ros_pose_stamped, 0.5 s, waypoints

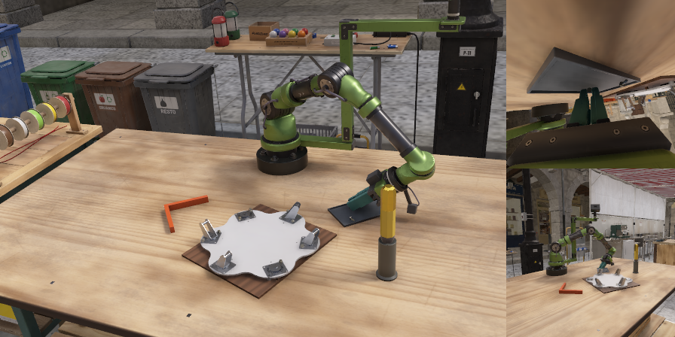R 226 294 22, 3 -79 -61, 100 4 0, 9. Camera 1436 589 783, -80 -39 -45, -39 92 -10
pose: {position: {x: 0.2257, y: 0.2939, z: 0.0224}, orientation: {x: 0.622, y: 0.645, z: -0.308, w: 0.319}}
gripper: {position: 0.0088}

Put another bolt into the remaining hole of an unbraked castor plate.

pose: {position: {x: 0.2299, y: 0.2909, z: 0.0310}, orientation: {x: 0.621, y: 0.646, z: -0.308, w: 0.319}}
gripper: {position: 0.0058}
